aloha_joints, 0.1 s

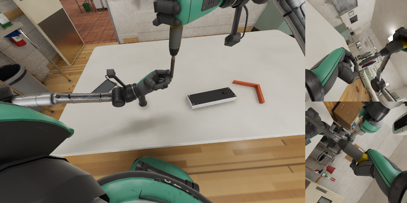R joints 78 23 -48 99 -52 60 46, 435 132 417, 30 95 -9, -95 29 -7, 0, tips 35 61 104, 20 35 71, 6 35 71, -9 30 66, -22 29 64. L joints 51 75 -76 127 57 30 101, 413 63 236, -9 -96 26, -100 9 0, 0, tips 18 -39 106, 19 -52 108, 7 -43 70, -10 -40 63, -21 -39 57. Torso joints 209. Base. Head 20 46. Camera 145 28 487, 52 24 -82, 34 -94 -6
[0.891, 1.305, -1.332, 2.217, 0.990, 0.528, 1.771, 0.00, 0.018, -0.039, 0.106, 0.019, -0.052, 0.108, 0.007, -0.043, 0.070, -0.010, -0.040, 0.063, -0.021, -0.039, 0.057, 1.361, 0.398, -0.834, 1.724, -0.901, 1.053, 0.800, 0.00, 0.035, 0.061, 0.104, 0.020, 0.035, 0.071, 0.006, 0.035, 0.071, -0.009, 0.030, 0.066, -0.022, 0.029, 0.064, 0.209, 0.000, 0.000, 0.000, 0.348, 0.804]

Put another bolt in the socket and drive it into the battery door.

[0.891, 1.305, -1.332, 2.218, 0.989, 0.528, 1.771, 0.00, 0.018, -0.040, 0.105, 0.019, -0.051, 0.108, 0.007, -0.043, 0.071, -0.010, -0.040, 0.063, -0.021, -0.039, 0.057, 1.363, 0.399, -0.837, 1.722, -0.902, 1.055, 0.803, 0.00, 0.034, 0.064, 0.103, 0.021, 0.044, 0.056, 0.004, 0.045, 0.054, -0.011, 0.042, 0.053, -0.022, 0.039, 0.047, 0.209, 0.000, 0.000, 0.000, 0.348, 0.805]
